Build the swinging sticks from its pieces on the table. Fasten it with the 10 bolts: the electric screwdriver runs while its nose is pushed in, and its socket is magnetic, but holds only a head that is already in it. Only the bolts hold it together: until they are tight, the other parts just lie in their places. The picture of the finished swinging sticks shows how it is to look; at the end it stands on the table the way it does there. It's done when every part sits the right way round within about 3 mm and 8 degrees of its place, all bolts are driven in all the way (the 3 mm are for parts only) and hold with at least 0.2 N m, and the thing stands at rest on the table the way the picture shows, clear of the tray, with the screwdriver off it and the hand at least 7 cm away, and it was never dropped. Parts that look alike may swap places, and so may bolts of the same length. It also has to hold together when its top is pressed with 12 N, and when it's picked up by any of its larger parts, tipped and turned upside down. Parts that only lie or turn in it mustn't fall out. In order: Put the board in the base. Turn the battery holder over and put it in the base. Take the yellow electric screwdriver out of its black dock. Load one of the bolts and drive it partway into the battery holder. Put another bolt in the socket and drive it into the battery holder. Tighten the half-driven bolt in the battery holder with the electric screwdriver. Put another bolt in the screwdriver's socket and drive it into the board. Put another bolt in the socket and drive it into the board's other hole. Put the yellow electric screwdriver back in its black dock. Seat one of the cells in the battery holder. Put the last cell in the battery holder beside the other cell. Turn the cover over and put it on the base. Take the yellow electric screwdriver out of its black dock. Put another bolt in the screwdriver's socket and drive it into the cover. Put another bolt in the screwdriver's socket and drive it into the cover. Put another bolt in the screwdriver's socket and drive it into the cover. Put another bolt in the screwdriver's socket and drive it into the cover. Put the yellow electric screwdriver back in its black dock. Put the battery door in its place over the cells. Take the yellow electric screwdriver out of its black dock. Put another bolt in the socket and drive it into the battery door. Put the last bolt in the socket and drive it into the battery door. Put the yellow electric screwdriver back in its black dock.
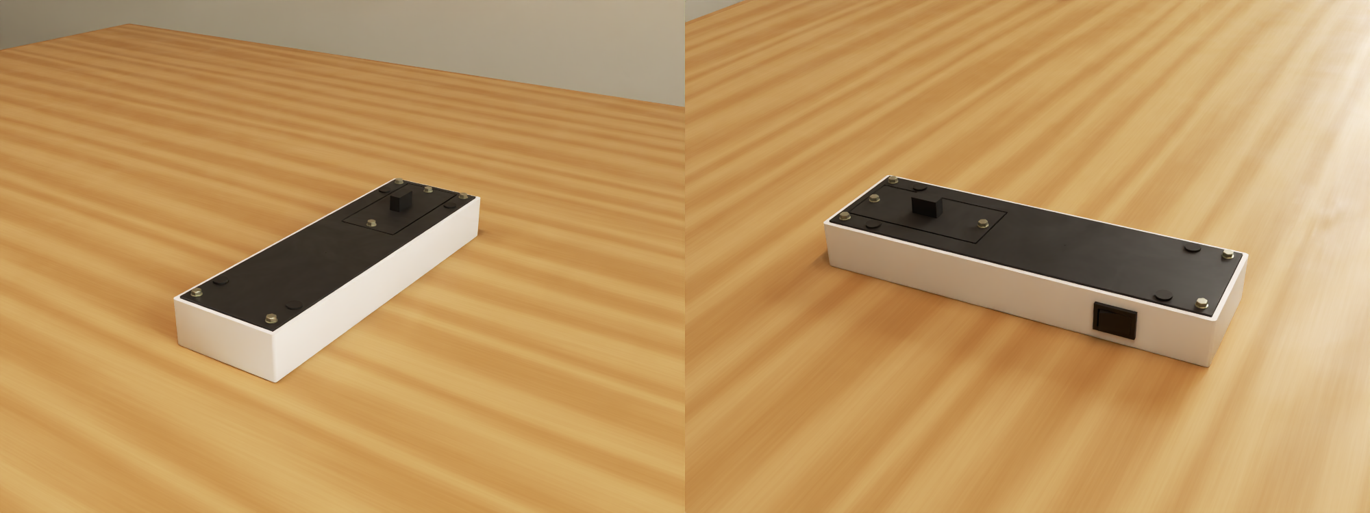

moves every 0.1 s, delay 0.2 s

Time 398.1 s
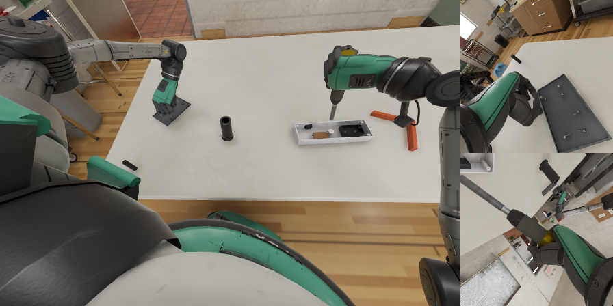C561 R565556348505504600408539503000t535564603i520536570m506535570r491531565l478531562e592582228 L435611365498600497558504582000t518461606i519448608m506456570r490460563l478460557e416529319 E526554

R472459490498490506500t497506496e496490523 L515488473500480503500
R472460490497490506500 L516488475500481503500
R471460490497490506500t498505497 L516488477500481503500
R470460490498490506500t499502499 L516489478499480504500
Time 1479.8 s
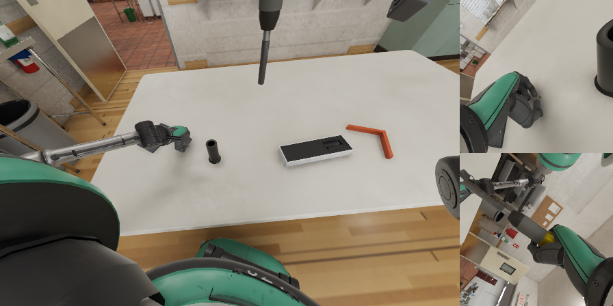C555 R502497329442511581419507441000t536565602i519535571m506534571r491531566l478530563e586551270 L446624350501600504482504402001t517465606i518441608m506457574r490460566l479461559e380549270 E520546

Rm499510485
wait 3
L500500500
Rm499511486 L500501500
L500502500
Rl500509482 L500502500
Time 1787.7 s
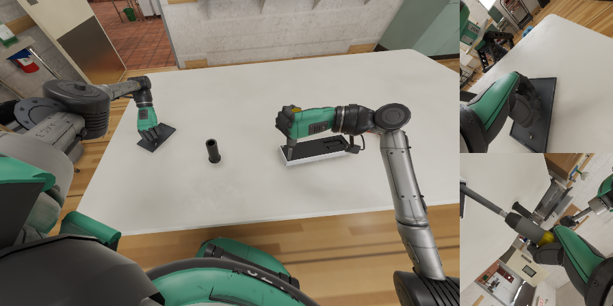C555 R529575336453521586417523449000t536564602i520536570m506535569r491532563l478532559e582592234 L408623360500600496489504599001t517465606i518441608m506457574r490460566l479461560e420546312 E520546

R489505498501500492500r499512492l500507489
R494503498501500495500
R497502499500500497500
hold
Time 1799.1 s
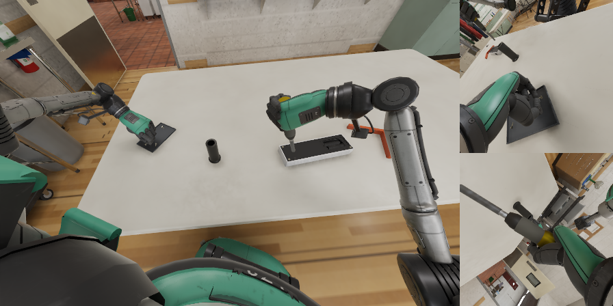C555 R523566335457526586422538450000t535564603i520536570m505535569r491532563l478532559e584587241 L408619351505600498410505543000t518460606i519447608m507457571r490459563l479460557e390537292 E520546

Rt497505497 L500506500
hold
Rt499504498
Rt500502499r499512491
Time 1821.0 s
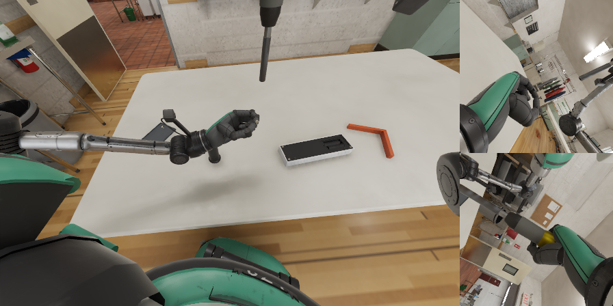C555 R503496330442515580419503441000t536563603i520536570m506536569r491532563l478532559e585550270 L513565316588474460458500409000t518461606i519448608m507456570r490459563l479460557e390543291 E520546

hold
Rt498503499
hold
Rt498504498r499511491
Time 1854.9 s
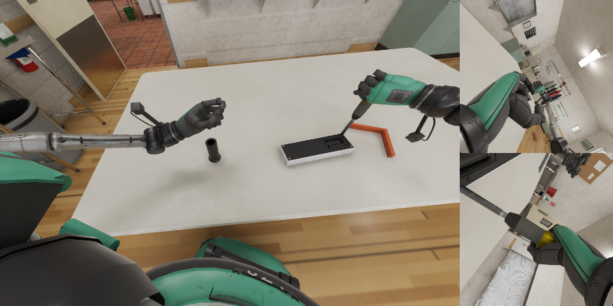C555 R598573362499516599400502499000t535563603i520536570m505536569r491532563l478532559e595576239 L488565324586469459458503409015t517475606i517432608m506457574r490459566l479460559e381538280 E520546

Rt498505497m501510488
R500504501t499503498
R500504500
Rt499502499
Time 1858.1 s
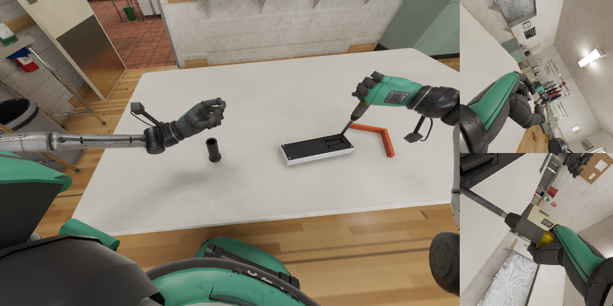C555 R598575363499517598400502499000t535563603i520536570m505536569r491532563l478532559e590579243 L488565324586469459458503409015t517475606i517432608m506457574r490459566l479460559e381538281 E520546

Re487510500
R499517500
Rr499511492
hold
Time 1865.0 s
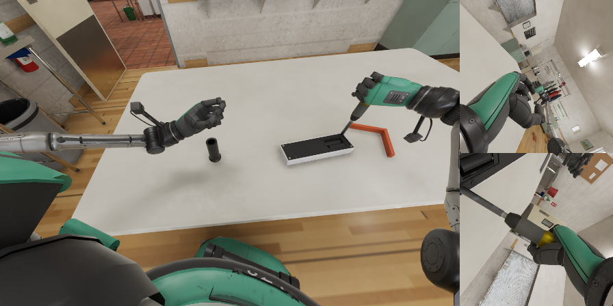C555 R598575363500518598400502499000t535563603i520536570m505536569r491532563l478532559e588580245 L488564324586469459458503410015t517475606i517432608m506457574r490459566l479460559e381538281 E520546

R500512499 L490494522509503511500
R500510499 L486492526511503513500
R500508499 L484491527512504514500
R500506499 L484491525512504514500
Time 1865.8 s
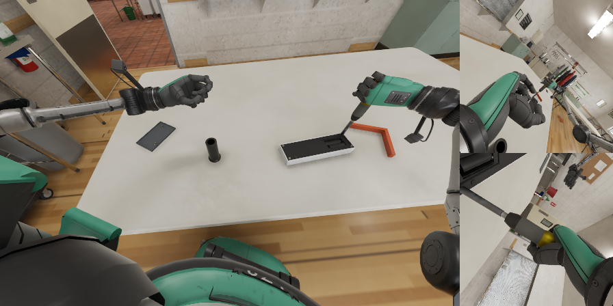C555 R598575362499516599400502499000t535563603i520536570m505536569r491532563l478532558e587580243 L478560339585507448448512416016t517475606i517432608m506457574r490459566l479460559e379535279 E520546

R491501498502500493500 L483490515512504514500
R487502497502500491500 L482491513512503514500
R485503497502500490500 L483491512512504513500
R485504496503500489500 L483491510512504513500
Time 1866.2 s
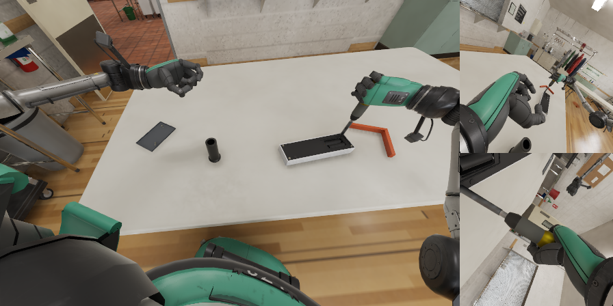C555 R595574361500515599400508499000t535563603i520536570m505536569r491532563l478532558e587581242 L470557346579532447441515421016t517475606i517432608m506457574r490459566l479460559e379533279 E520546

R484505496503500489500l500507491 L483491508512504514500
R484505496502499489500 L481491507513504514500
R485505497502499489500 L481491505512504514500
R486506497502500489500i501508486 L482491504512504514500
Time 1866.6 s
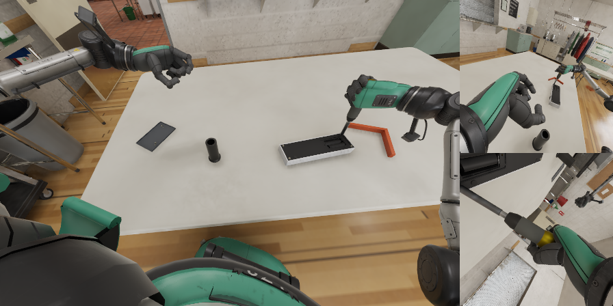C555 R589574360502511599403523500000t535563603i520536570m505536569r491532563l478532559e586584238 L462555350568555451434517427016t517475606i517432608m506457574r490459566l479460559e380532280 E520546

R487506497502500490500 L482492501512504514500
R490505497502500492500 L482491500513504514500
R495504498 L481491498512504514500
R498502499 L482491496512504514500
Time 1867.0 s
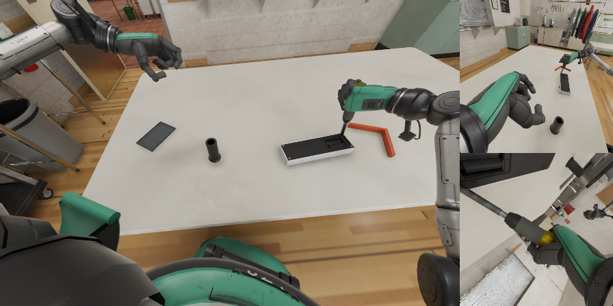C555 R583575359503508600407536500000t535563603i520536570m506536569r491532563l478532559e586586236 L454552351553574459427516433016t517475606i517432608m506457574r490459566l479460559e380530279 E520546

R500501500 L481492495512504514500
R500500500 L481493493512504514500
R500500500 L480493491512504514500
R500497500 L480493489512504514500
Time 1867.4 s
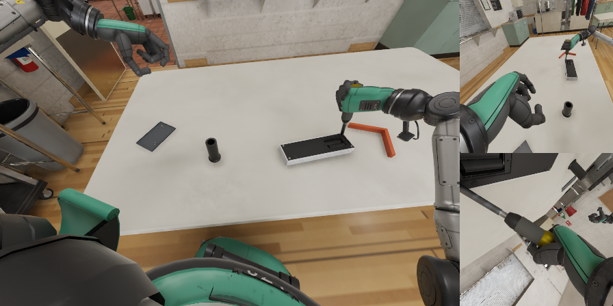C555 R582575358504508600408539501000t535563603i520536570m505536569r491532563l478532559e585587235 L446549350538587470422513439016t517475606i517432608m506457574r490459566l479460559e378529276 E520546

R500492500 L480492488512504514500
R500482500 L480492486512504514500
R499472499 L479492485512504514500
R491470496499497501500 L482494485511504512500
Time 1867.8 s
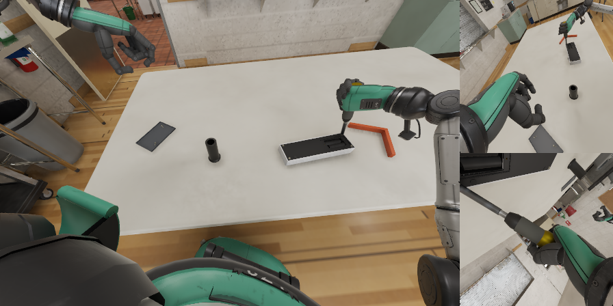C554 R587576361504507600408538501000t535563603i520536570m506536569r491532563l478532559e590589237 L443549350518597484416507445016t517475606i517432608m506457574r490459566l479460559e380532275 E520546

R480474494499495503500 L486496488508503509500
R469482491498492505500 L492498493504501505500e498505494
R461487489497491506500e495501502
R458490488496490506500 Le500502502
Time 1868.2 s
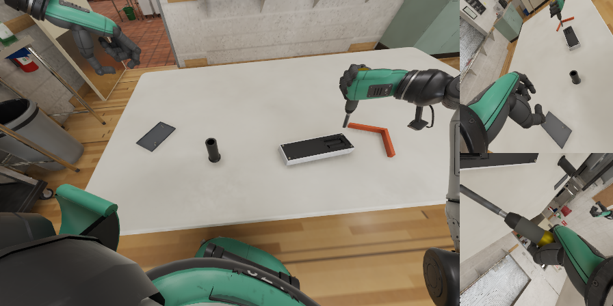C554 R582565359500508600407536497000t535563603i520536570m506536569r491532563l478532559e592586240 L434547345501600500413501450016t517475606i517432608m506457574r490459566l479460559e378533268 E520546

R457488488497490507500 L500498500500501500500
R456492487496489507500
R456488487497489507500
R457489487497489507500
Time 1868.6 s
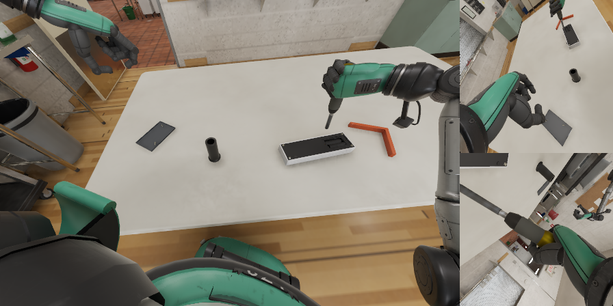C554 R564561354485511598405527483000t535563603i520536570m506536569r491532563l478532559e589587241 L434546345500600500413500451016t517475606i517432608m506457574r490459566l479460559e378533268 E520546

R457489487497489507500
R457489487497490507500r498511492
R457490487496490507500
R457490487496489507500
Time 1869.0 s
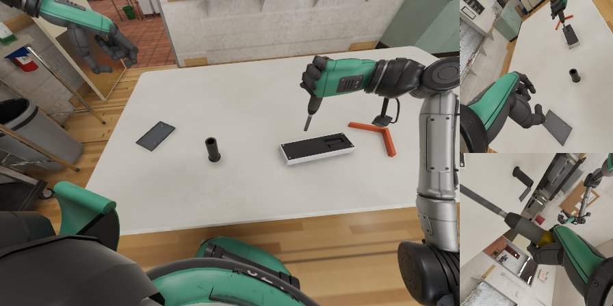C554 R546556349470512594407516468000t535563603i520536570m506536569r491532563l478532559e585588243 L434546345500600500413500451016t517475606i517432608m506457574r490459566l479460559e378533268 E520546

R457489487497489507500e492497506
R463491489498491506500e498495504
R472493491498493504500 L500500499
R484497494498496502500r499512492
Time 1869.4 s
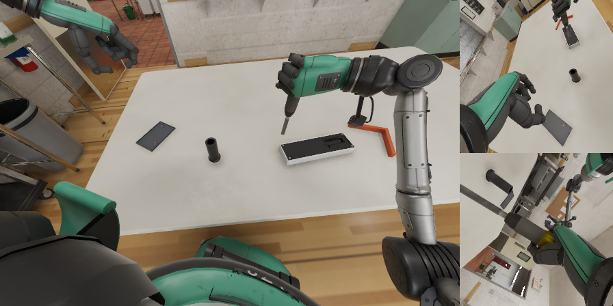C554 R528553344456512589411506455000t535563603i520536570m506536569r490532563l478532559e580589246 L434546345500600500413500451016t517475606i517432608m506457574r490459566l479460559e378533268 E520546

R493498497499498501500
hold
Rr500511492
hold
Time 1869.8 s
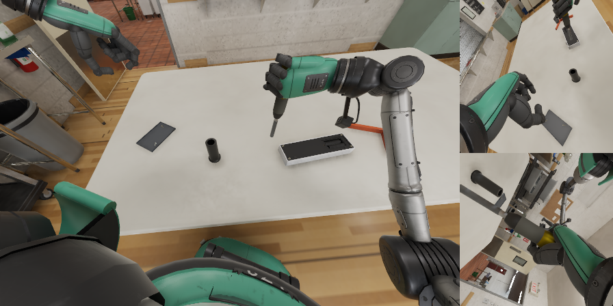C555 R517550340450512586414502450000t535563603i520536570m506536569r490532563l478532559e575587245 L429545342500600500413500450016t517475606i517432608m506457574r490459566l479460559e373531264 E520546

hold
R500499500
B500500507
B500500521
B500500538
Rr499511492 B499500553
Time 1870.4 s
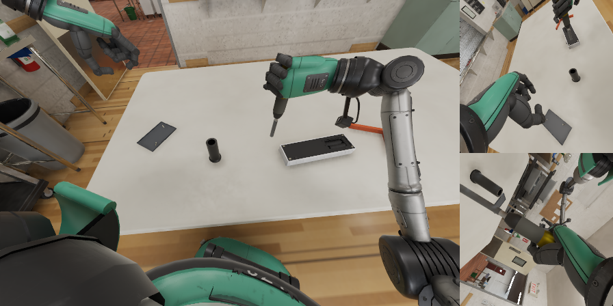C555 R516550340450512586414502449000t535563603i520536570m506536569r491532563l478532559e575587245 L428545341500600500414500450016t517475606i517432608m506457574r490459566l479460559e373531264 E520546

B499501564
B499501572
B499500574
B499500573
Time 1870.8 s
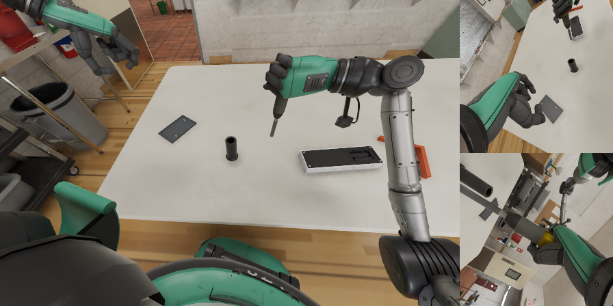C555 R517549342448512585415502447000t535563603i520536570m506536569r491532563l478532559e578586247 L429544342500600500415500448016t517475606i517432608m506457574r490459566l479460559e376530266 E520546

B499500567
B499500557
B499500543
B500501526
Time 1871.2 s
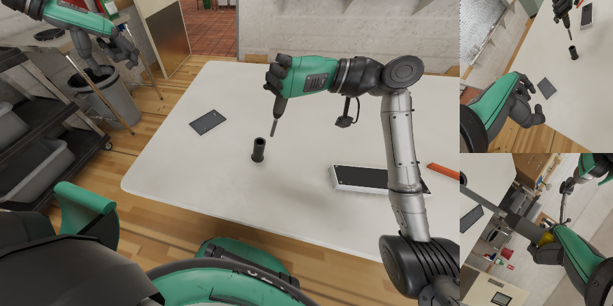C555 R521547341450512586414502450000t535563603i520536570m506536569r491532563l478532559e578584246 L432542343500600500413500450016t517475606i517432608m506457574r490459566l479460559e376528266 E520546

hold
hold
hold
Ri502508486r498511492
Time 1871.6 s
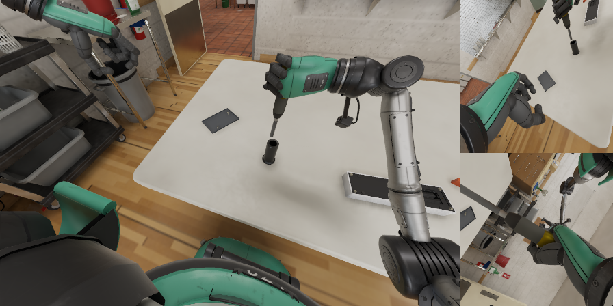C555 R523548345449512585414502449000t535563603i520536570m506536569r491532563l478532559e582585251 L434543346500600500414500449016t517475606i517432608m506457574r490459566l479460559e379529267 E520546

hold
hold
hold
hold
hold
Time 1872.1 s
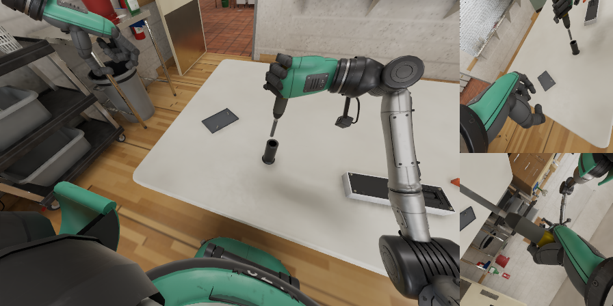C555 R523548345449512585414502449000t535563603i520536570m506536569r490532563l478532559e581585251 L434543346500600500414500449016t517475606i517432608m506457574r490459566l479460559e379529268 E520546

Rr499511491
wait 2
R500498499
R501496499499500499500
R502495499498500499500r500511492
R502498500
R502502500498500499500
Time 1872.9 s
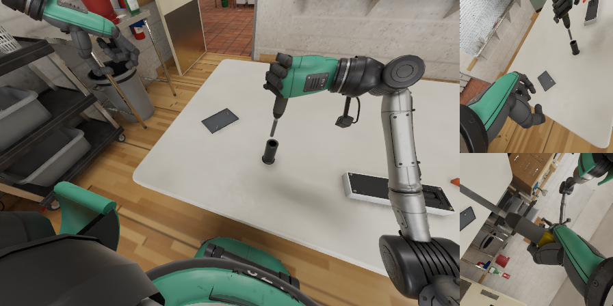C555 R523547345449512585414502449000t535563603i520536570m506536569r490532563l478532559e582584251 L434543346500600500414500449016t517475606i517432608m506457574r490459566l479460559e379529267 E520546

R502504500m499510488
R502505499
R501507499i501508486
R500506499r499511492
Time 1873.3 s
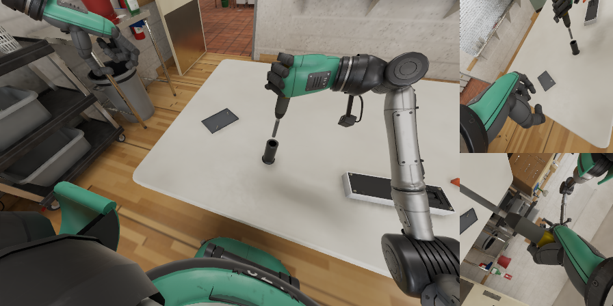C555 R523548345449514585414502449000t535563603i520536570m505536569r491532563l478532559e582584251 L434543346500600500414500449016t517475606i517432608m506457574r490459566l479460559e379529267 E520546

hold
hold
Rm500510488
hold
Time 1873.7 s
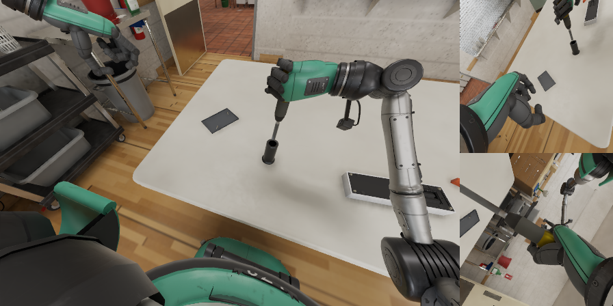C555 R524550345449514585414502449000t535563603i520536570m505536569r491532563l478532559e582585250 L434543346500600500414500449016t517475606i517432608m506457574r490459566l479460559e379529267 E520546

hold
hold
Rm501510488
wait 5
Rr498511492
hold
hold
Rm500510488
R501502500r499511492
R501504500
R501508500
R501510500499500500500
R501514500
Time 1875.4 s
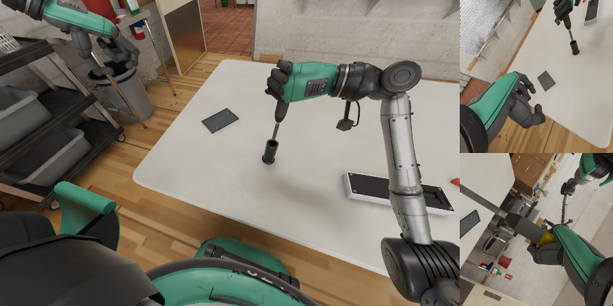C555 R524551345449514585414502449000t535563603i520536570m506536569r490532563l478532559e582585250 L434543346500600500414500449016t517475606i517432608m506457574r490459566l479460559e379529267 E520546

R501515500
R500518499499500499500
R500519499r500511492
R499523499
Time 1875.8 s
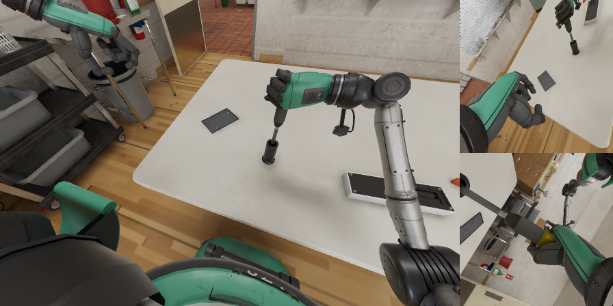C555 R524557345449514585414502449000t535563603i520536570m506536569r490532563l478532559e581587247 L434543346500600500414500449016t517475606i517432608m506457574r490459566l479460559e379529267 E520546

R500524500m499510488
R500523499
R500518499
R500513499
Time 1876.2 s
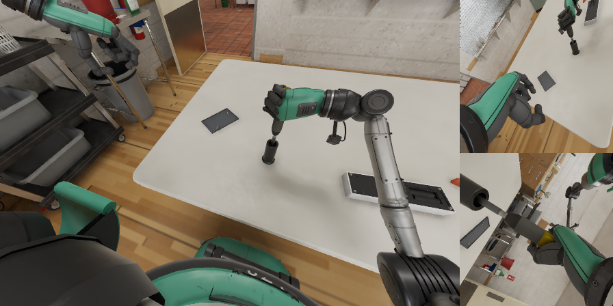C555 R524566345449515585414502448000t535563603i520536570m505536569r491532563l478532559e580590244 L434543346500600500414500449016t517475606i517432608m506457574r490459566l479460559e379529267 E520546

R500508500
hold
Rm500510488
R500499499r499511492
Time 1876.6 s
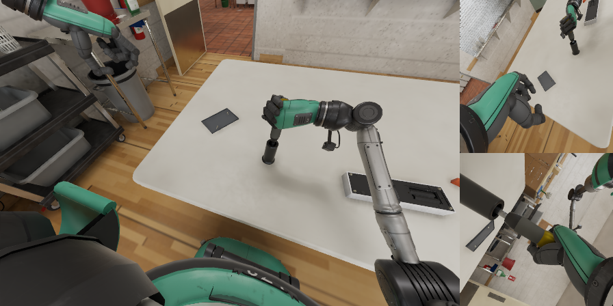C555 R524572345449515585414502449000t535563603i520536570m505536569r491532563l478532559e579591242 L434543346500600500414500449016t517475606i517432608m506457574r490459566l479460559e379529267 E520546

hold
hold
Rm501510488
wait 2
Rl500507492
hold
R500502499
R500504499
R500506499r498511491
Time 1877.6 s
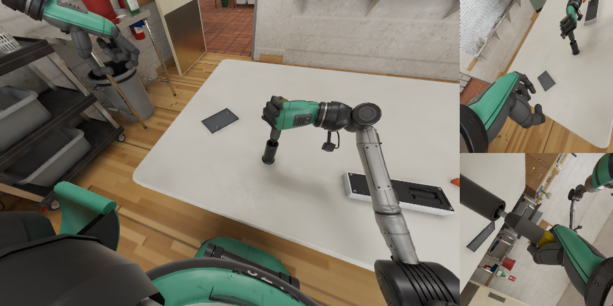C555 R524572345449515585414502449000t535563603i520536570m506536569r491532563l478533559e579591241 L434543346500600500414500449016t517475606i517432608m506457574r490459566l479460559e379529267 E520546

R500505500
R499505500
R499504500m500510488
R500504500l500507491
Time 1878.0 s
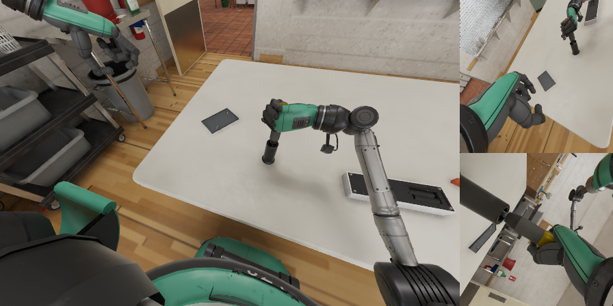C555 R524575345449515585414502449000t535563603i520536570m506536569r490532563l478533559e579592241 L434543346500600500414500449016t517475606i517432608m506457574r490459566l479460559e379529267 E520546

R500503500r499511492
R500503499
R500503499
R500503499
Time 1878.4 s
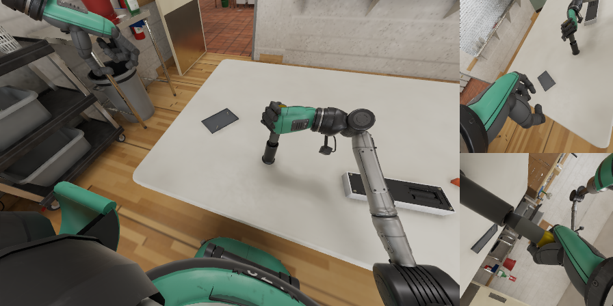C555 R524576345449515585414502449000t535563603i520536570m506536569r490532563l478533559e578592240 L434543346500600500414500449016t517475606i517432608m506457574r490459566l479460559e379529267 E520546

R500502500
R500502499
R500502499r500511492
R500502499
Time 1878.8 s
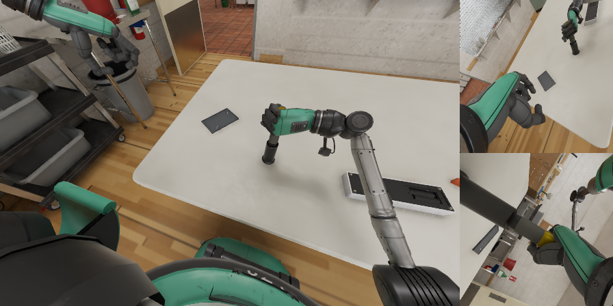C555 R524578345449515585414502449000t535563603i520536570m506536569r490532563l478533559e578592240 L434543346500600500414500449016t517475606i517432608m506457574r490459566l479460559e379529267 E520546

Rm499510488
R500501499
R500499500
hold
hold
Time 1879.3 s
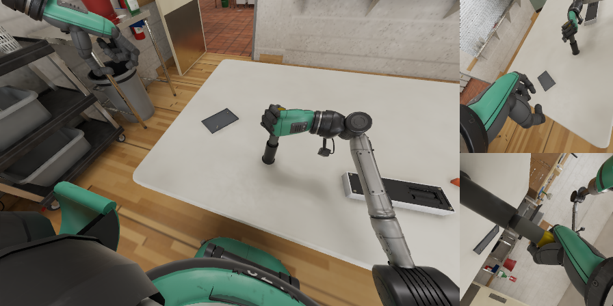C555 R524579345449515585414502448000t535563603i520536570m505536569r491532563l478533559e578592240 L434543346500600500414500449016t517475606i517432608m506457574r490459566l479460559e379529268 E520546

Rm500509488
R500499499r499511491
hold
Rm501510488
R500499499500500500500i501504495m500501498r500501499l500503498
Rt499499503i501502502m500502500
Rt497483514i501502526m500502513r500500506l500503499
